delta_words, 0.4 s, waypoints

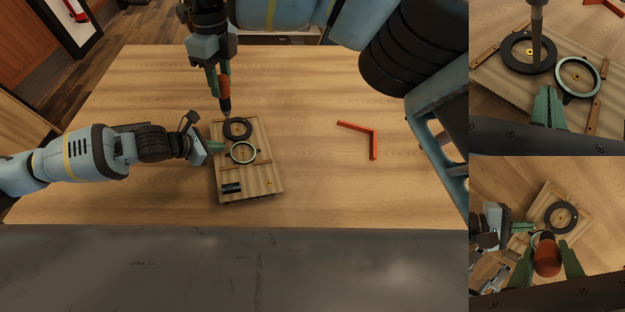R -32 260 355, 9 99 -5, 52 0 86, 37. L -45 439 299, 68 62 39, 50 0 -87, 2. Base. Camera 487, 0 86 51, 100 0 0

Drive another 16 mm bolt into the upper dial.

R down 2 away 1 tipaway 0 close 37 L down 3 tipaway 0 close 2 B500500500
